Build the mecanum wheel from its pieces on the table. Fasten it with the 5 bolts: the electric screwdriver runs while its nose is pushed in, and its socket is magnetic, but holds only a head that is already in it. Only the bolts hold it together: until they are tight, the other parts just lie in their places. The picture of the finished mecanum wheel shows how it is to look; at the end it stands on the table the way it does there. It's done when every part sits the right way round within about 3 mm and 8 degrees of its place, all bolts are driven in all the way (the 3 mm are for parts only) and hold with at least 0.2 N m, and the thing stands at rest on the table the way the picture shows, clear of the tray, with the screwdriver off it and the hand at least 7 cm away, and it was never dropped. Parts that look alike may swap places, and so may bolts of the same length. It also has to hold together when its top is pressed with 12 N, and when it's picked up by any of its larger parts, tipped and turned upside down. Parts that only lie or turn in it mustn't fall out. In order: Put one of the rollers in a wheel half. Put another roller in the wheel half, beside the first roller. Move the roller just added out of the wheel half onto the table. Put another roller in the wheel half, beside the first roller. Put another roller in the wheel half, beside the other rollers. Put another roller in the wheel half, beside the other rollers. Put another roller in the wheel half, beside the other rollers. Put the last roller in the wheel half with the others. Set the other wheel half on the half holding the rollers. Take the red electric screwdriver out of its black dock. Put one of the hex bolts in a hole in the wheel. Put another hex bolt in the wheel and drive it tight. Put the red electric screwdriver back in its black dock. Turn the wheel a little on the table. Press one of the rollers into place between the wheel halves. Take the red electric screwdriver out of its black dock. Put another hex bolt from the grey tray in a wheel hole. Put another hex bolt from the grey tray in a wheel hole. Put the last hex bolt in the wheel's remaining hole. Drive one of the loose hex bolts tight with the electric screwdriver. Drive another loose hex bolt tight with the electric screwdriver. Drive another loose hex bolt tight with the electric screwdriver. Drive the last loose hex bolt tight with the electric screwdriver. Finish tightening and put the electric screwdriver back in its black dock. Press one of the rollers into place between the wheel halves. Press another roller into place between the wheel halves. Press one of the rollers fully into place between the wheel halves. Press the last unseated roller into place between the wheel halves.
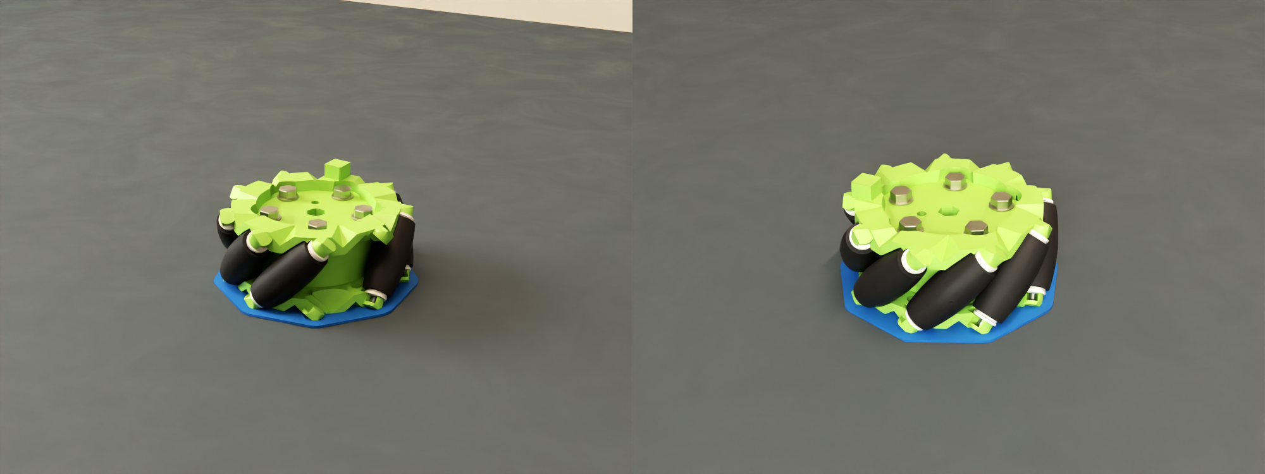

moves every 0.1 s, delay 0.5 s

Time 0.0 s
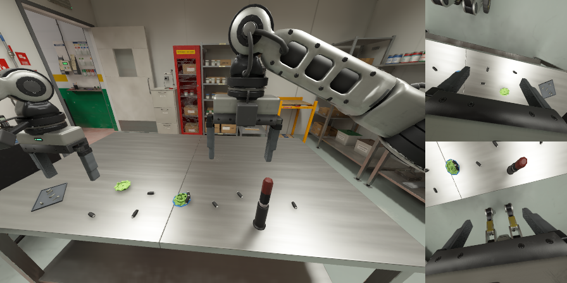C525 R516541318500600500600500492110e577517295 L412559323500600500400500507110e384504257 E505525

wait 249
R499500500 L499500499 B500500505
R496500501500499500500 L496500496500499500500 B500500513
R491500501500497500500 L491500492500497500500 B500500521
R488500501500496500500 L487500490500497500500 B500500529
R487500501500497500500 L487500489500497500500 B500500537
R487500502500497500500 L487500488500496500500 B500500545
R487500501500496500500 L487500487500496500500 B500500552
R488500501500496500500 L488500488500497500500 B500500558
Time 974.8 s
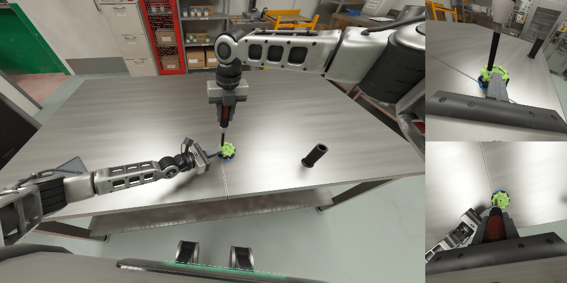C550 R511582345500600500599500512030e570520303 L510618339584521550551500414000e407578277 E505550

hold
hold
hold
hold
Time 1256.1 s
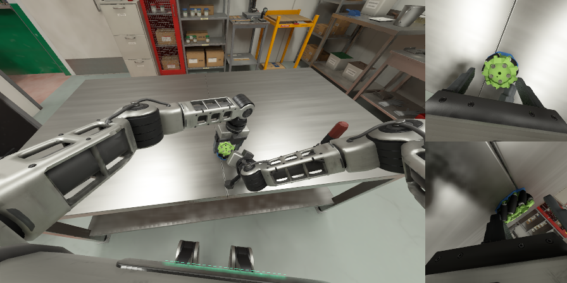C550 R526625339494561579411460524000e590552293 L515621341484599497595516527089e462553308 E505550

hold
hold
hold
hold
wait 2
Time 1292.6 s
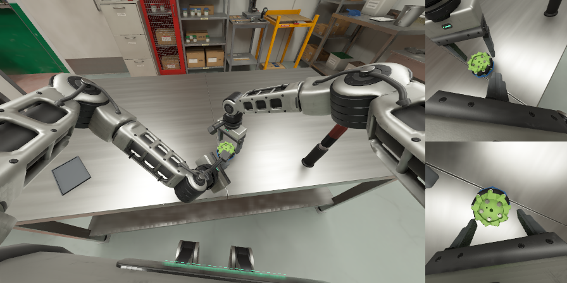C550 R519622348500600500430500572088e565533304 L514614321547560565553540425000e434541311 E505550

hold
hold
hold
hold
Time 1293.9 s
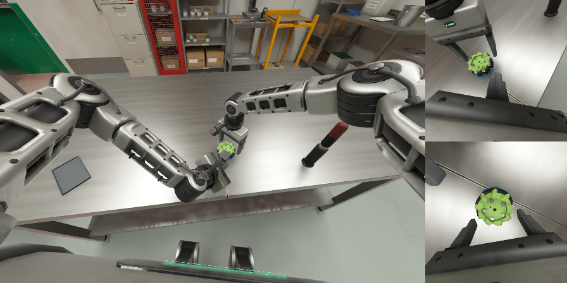C550 R519622346499600501427498568088e567532304 L514615321547560565553540425000e434541311 E505550

R498500498501493502500 L504505506e495511497
R499501499500497501500 L506507509
L508510511
R500500500 L509511512
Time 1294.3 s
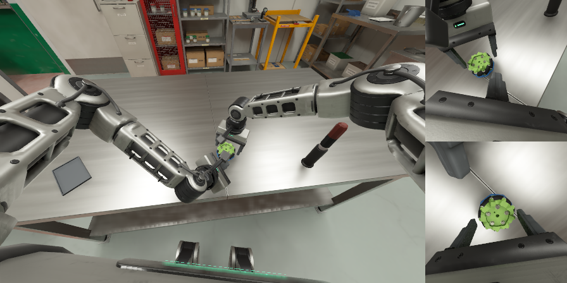C550 R517623343486599505407486533088e574532303 L514615321547560565553540425000e434542311 E505550

L509511512
L508510510
L506507508
L504504505
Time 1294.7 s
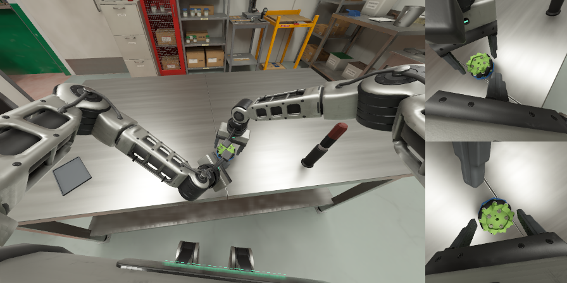C550 R516623342483599504404483524088e575533302 L516617323547560565553540425000e434546310 E505550

L502502502
hold
hold
hold
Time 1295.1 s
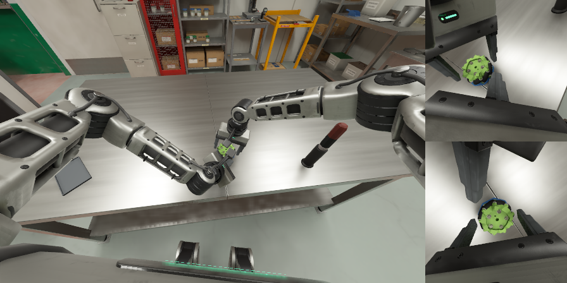C550 R516623342483599504404483524088e575533302 L520622329547560565553540425000e438548310 E505550

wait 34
L500501501
L501502501
L501503502
L501503503
L500503503
L500503503
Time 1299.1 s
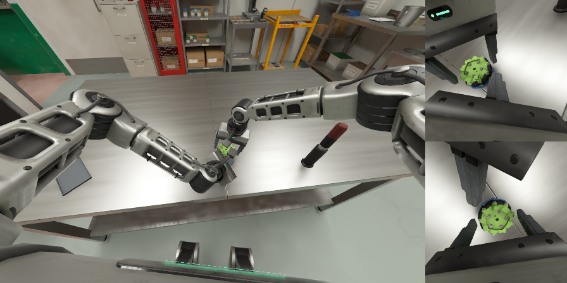C550 R516623342483599504404483524088e575533302 L521623329547560565553540425000e438549310 E505550

L500503504
L500502504
L500501503
L500501503
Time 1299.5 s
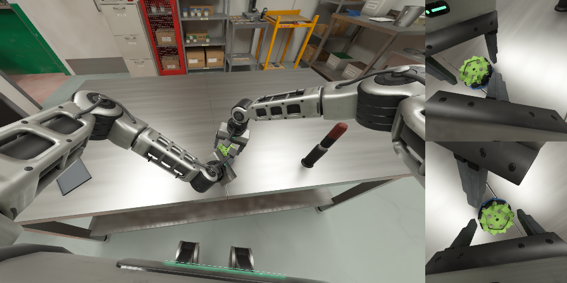C550 R516623342483599504404483524088e575533302 L521624331547560565553540425000e439549310 E505550

L501501502
L501501501
L501501501
L501502501
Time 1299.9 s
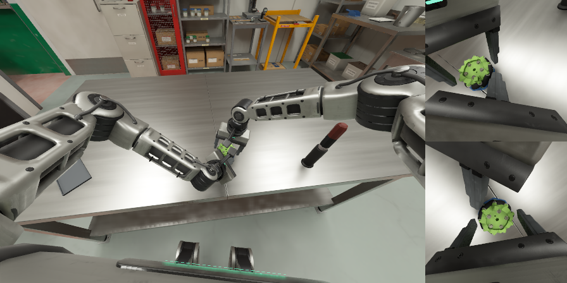C550 R516623342483599504404483524088e575533302 L521625332547560565553540425000e439550310 E505550

L501502501
L501501501500501500500
hold
hold
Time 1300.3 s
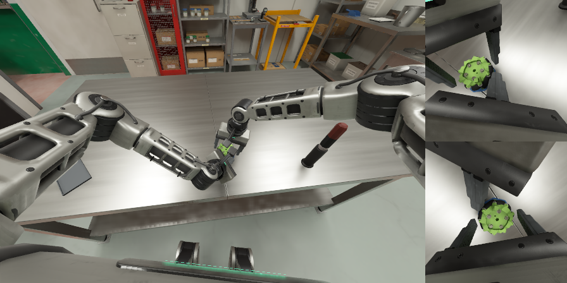C550 R516623342483599504404483524088e575533302 L521626333547560565553540425000e439550310 E505550

hold
L501501501500500500500
hold
hold
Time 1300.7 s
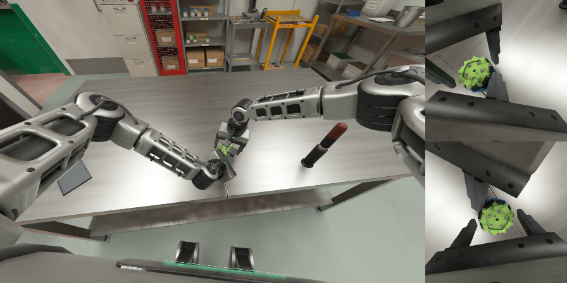C550 R516623342483599504404483524088e575533302 L521626333547560565552540425000e439550310 E505550

R501500500500501500500
R502500502499507498500
R504500505499513496500
R506500508497520494500
R509500509496526493500
R508499509496528493500
R507499509496526493500e483499503
R503500507496517496500
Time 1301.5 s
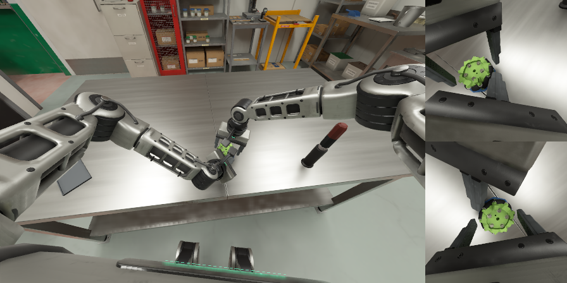C550 R516623343485599505406485530088e575533302 L521626333547560565552540425000e439550310 E505550

R500500505498508498500
R499500503
R499501503
R499501502500500500500
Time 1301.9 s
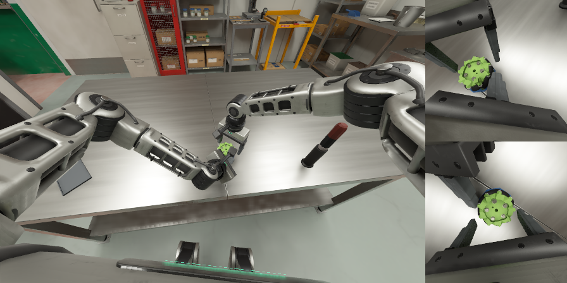C550 R519622346497600503423496563088e570532304 L521626333547560565552540425000e439550310 E505550

hold
hold
hold
hold
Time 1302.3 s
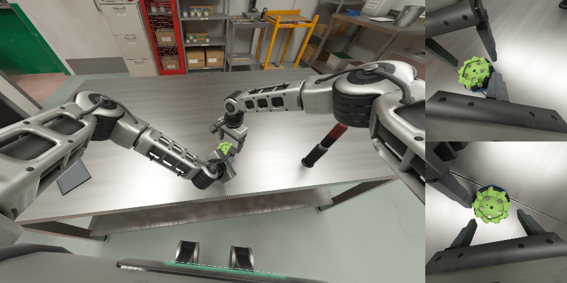C550 R520622348500600500431500572088e565533304 L521625333547560565552540425000e439550310 E505550

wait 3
R500501500
R499502499
R498502499
R498502499
R498502500
R498503500
R497503499
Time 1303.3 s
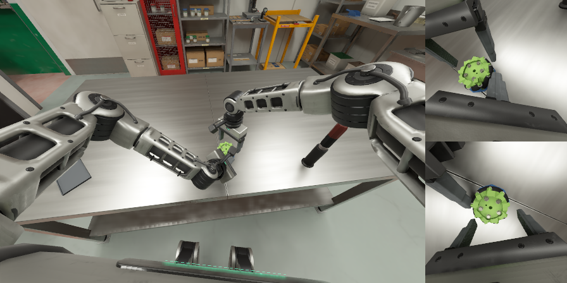C550 R519622349500600500431500572088e565533304 L521625333547560565552540425000e439550310 E505550

R496503497
R495503497
R494504497
hold
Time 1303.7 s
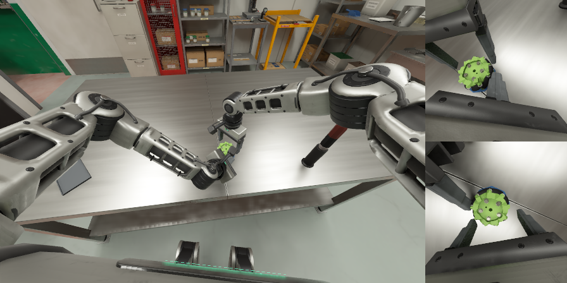C550 R519623348500600500431500572088e564534304 L521625333547560565552540425000e439550310 E505550

hold
R494503497 L501501501
hold
hold
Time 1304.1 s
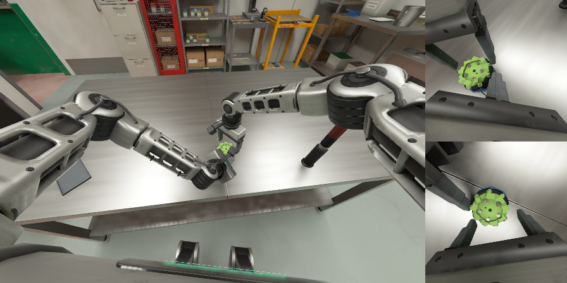C550 R518623348501600500430501572089e563534304 L521625333547560565552540425000e439550310 E505550

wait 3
L501502501
L502502502
L502503502
L503504502
L503504503
hold
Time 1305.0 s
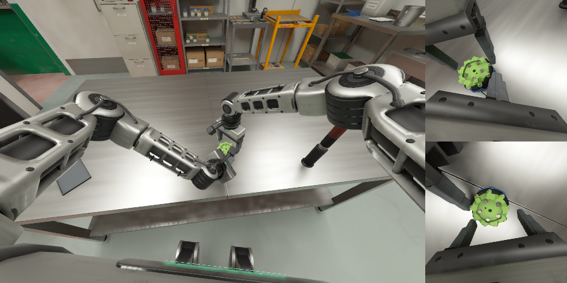C550 R518623348502600500430501571089e563534304 L521625333547560565552540425000e439550310 E505550

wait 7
R493504497
hold
hold
R492504497
R492503496
hold
hold
hold
R491503496
R491503495
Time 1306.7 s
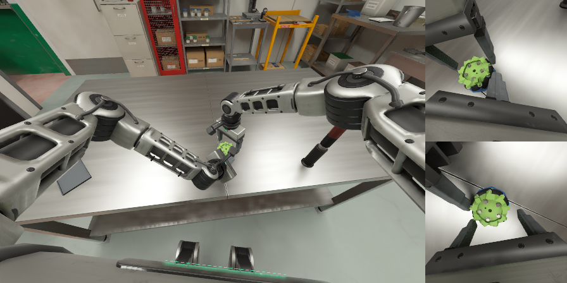C550 R518623349503600501430501571089e563534305 L521626333546560565553541425000e439550310 E505550

hold
hold
R491503494
R491503493
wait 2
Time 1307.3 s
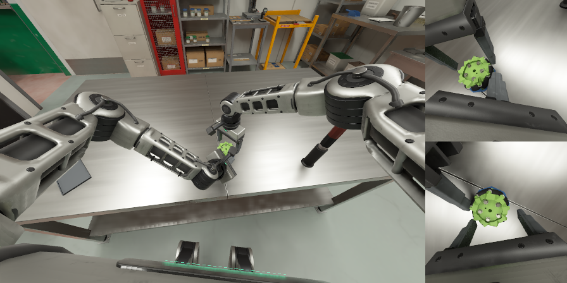C550 R518623348503600501429501571089e563534304 L521625333546560565553541425000e439550310 E505550

R492503493
hold
hold
hold
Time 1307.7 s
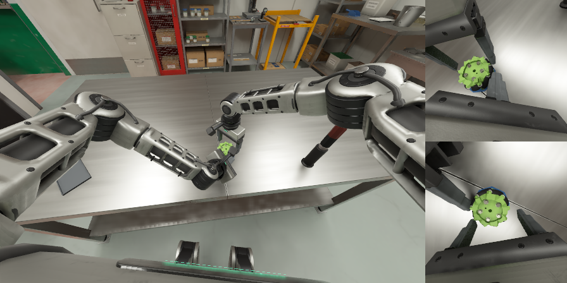C550 R518623348503600502429501571088e563533304 L521625333546560565553541425000e439550310 E505550

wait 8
L502503502
L501502501
hold
hold
hold
hold
hold
hold
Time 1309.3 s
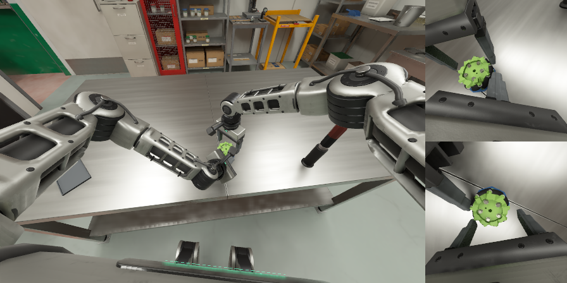C550 R518623348502600502429500571088e563533304 L521625333547560565553540425000e439550310 E505550

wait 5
R491502493
hold
hold
R491501493
R492500493
hold
hold
R493502495
R495502497
hold
hold
R500502502
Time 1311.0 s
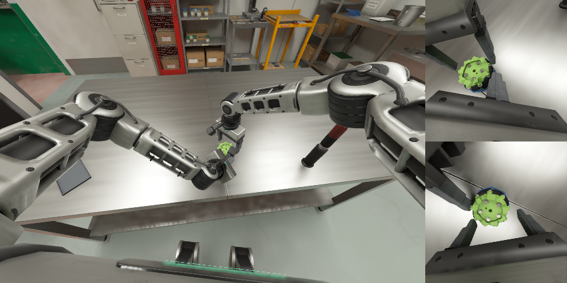C550 R518622348502600502429500571088e564533304 L521625333547560565552540425000e439550310 E505550

hold
R500501502
hold
R501502502
